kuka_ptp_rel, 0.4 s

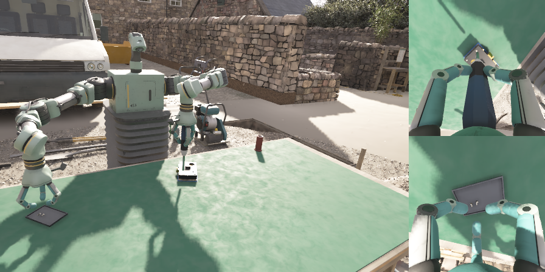R joints 77 54 -76 58 -132 107 156, 559 -508 52, 0 1 -100, 99 -11 0, 36, tips 0 -26 133, 22 13 132, -23 13 133. L joints 108 18 -103 87 -104 101 -97, 525 62 192, -1 0 -100, -65 -76 1, 26, tips 0 22 144, 17 -8 143, -19 -11 144. Torso joints 284. Base. Camera 1522 -455 650, -80 49 -35, 50 86 7

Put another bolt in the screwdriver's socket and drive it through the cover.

R: PTP_REL {A1 0.01, A2 0.02, A3 -0.01, A4 0.08, A5 -0.01, A6 0.02, A7 0.05}
L: PTP_REL {A1 1.33, A2 -0.32, A3 0.00, A4 -0.87, A5 0.80, A6 1.40, A7 -1.28}
L: GRIP(10.7)
